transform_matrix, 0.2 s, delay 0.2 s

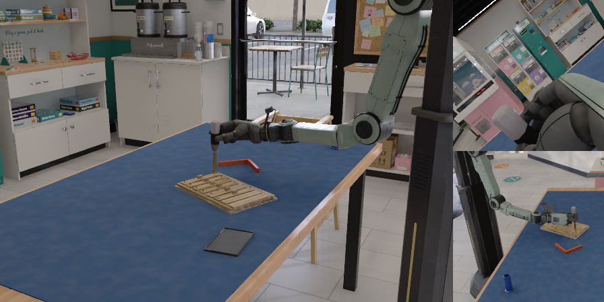R 626 350 169, 5 98 -22, 100 -4 5, 23, tips 18 38 147, 31 80 149, 8 80 149, -13 51 68. Base. Camera -989 1131 637, 86 -43 -28, -45 -89 -1
matrix: -0.041 0.998 0.049 0.626 0.217 -0.039 0.975 0.350 0.975 0.051 -0.215 0.169; gripper: 0.023; thumb: 0.018 0.038 0.147; index: 0.031 0.080 0.149; middle: 0.008 0.080 0.149; ring: -0.013 0.051 0.068
base: 0.000 0.000 0.000

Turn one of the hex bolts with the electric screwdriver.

matrix: -0.038 0.998 0.048 0.624 0.218 -0.039 0.975 0.350 0.975 0.047 -0.217 0.164; gripper: 0.008; thumb: 0.024 0.072 0.133; index: 0.028 0.062 0.144; middle: 0.007 0.064 0.142; ring: -0.013 0.051 0.067
